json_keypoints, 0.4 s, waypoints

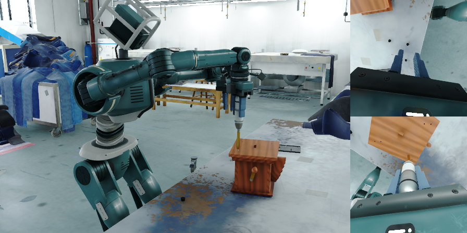R 525 17 311, 1 0 -100, 76 -64 0, 32. L 398 260 272, 0 0 -100, -98 17 0, 25. Base. Camera 946 -1248 623, -46 85 -24, 88 47 -2
{"right": {"points": [524.5, 16.7, 431.2, 505.5, 33.7, 311.2, 544.9, 0.5, 311.3]}, "left": {"points": [398.1, 260.0, 392.2, 376.0, 264.0, 272.1, 420.8, 256.0, 272.2]}, "base": [0.0, 0.0, 0.000]}

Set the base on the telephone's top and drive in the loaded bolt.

{"right": {"points": [526.1, 16.4, 423.6, 518.5, 22.8, 303.6, 534.0, 9.9, 303.6]}, "left": {"points": [398.9, 260.6, 392.0, 376.1, 264.2, 272.1, 421.0, 256.9, 271.9]}, "base": [0.0, -0.1, 0.000]}
